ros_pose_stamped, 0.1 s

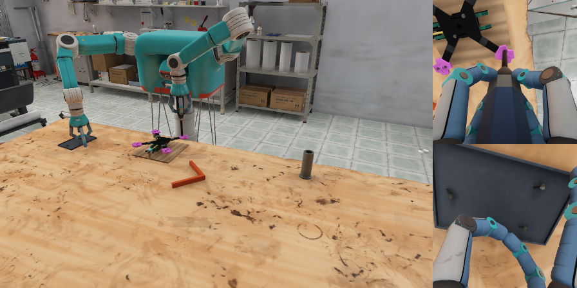R 472 -295 20, -2 -2 -100, -79 61 0, 0, tips 0 -5 111, 87 0 116, 0 6 111, -87 0 116. L 324 160 175, 0 1 -100, -84 -54 0, 27, tips 0 20 122, 20 0 122, 0 -20 122, -20 0 122. Base. Camera 1450 790 635, -83 -34 -44, -38 93 0
right_pose: {position: {x: 0.4724, y: -0.2948, z: 0.0200}, orientation: {x: 0.439, y: -0.898, z: 0.005, w: 0.016}}
right_gripper: {position: 0.0000}
right_thumb: {thumb_x: 0.0000, thumb_y: -0.0053, thumb_z: 0.1107}
right_index: {index_x: 0.0866, index_y: 0.0000, index_z: 0.1159}
right_middle: {middle_x: 0.0000, middle_y: 0.0058, middle_z: 0.1109}
right_ring: {ring_x: -0.0868, ring_y: 0.0000, ring_z: 0.1160}
left_pose: {position: {x: 0.3239, y: 0.1604, z: 0.1746}, orientation: {x: -0.879, y: 0.478, z: 0.002, w: 0.003}}
left_gripper: {position: 0.0269}
left_thumb: {thumb_x: 0.0000, thumb_y: 0.0201, thumb_z: 0.1216}
left_index: {index_x: 0.0204, index_y: 0.0000, index_z: 0.1215}
left_middle: {middle_x: 0.0000, middle_y: -0.0202, middle_z: 0.1220}
left_ring: {ring_x: -0.0198, ring_y: 0.0000, ring_z: 0.1218}
base: {forward: 0.0000, left: 0.0000, turn_left: 0.000}

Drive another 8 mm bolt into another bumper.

right_pose: {position: {x: 0.4730, y: -0.2947, z: 0.0221}, orientation: {x: 0.439, y: -0.898, z: 0.005, w: 0.017}}
right_thumb: {thumb_x: 0.0000, thumb_y: 0.0012, thumb_z: 0.1057}
right_index: {index_x: 0.0825, index_y: 0.0000, index_z: 0.1184}
right_middle: {middle_x: 0.0000, middle_y: -0.0047, middle_z: 0.1029}
right_ring: {ring_x: -0.0856, ring_y: 0.0000, ring_z: 0.1168}
left_pose: {position: {x: 0.3233, y: 0.1609, z: 0.1700}, orientation: {x: -0.879, y: 0.478, z: 0.003, w: 0.001}}
left_gripper: {position: 0.0123}
left_thumb: {thumb_x: 0.0000, thumb_y: -0.0048, thumb_z: 0.1057}
left_index: {index_x: -0.0154, index_y: 0.0010, index_z: 0.0947}
left_middle: {middle_x: -0.0010, middle_y: 0.0157, middle_z: 0.0952}
left_ring: {ring_x: 0.0152, ring_y: 0.0010, ring_z: 0.0960}
